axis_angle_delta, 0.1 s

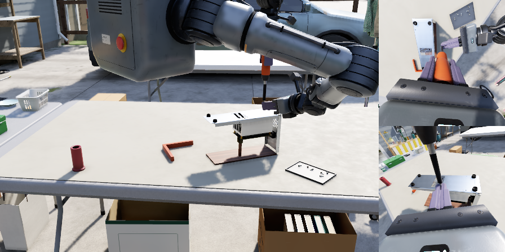R 449 -64 231, 0 96 -29, 100 0 -1, 2. L 449 -51 389, -1 0 -100, -48 -88 0, 35. Base. Camera -522 -924 642, 55 75 -36, 80 -60 -2

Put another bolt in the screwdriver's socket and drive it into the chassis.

right position: 0.0 0.0 0.0; gripper: 0.0
left position: 0.0 0.0 0.1; rotation: 0.00 0.00 -1.00 11.0; gripper: 2.5
base: 0.0 0.0 0.0
